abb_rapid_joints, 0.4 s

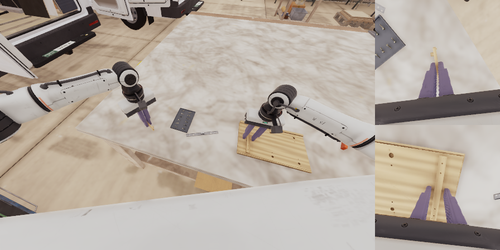R joints 34 60 -47 107 -116 90 -120, 405 -337 23, 0 0 -100, 39 92 0, 30. L joints 77 30 -89 85 79 -84 -87, 508 146 69, 0 0 -100, -60 80 0, 6. Torso joints 360. Base. Camera 141 -8 558, 56 -6 -82, -11 -99 0
T_ROB_R: MoveAbsJ [34.3,60.1,-47.0,107.0,-115.7,89.5,-120.3], vmax, fine, tool0;
T_ROB_R: g_MoveTo 30.3;
T_ROB_L: MoveAbsJ [77.4,30.2,-89.1,85.0,79.5,-83.5,-87.5], vmax, fine, tool0;
T_ROB_L: g_MoveTo 5.8;
Set_torso [360.1];
Set_base [0.0,0.0,0.0];

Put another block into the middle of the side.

T_ROB_R: MoveAbsJ [37.7,61.8,-45.0,110.1,-111.8,94.4,-119.0], vmax, fine, tool0;
T_ROB_R: g_MoveTo 71.5;
T_ROB_L: g_MoveTo 0.0;
Set_base [0.0,0.1,0.0];
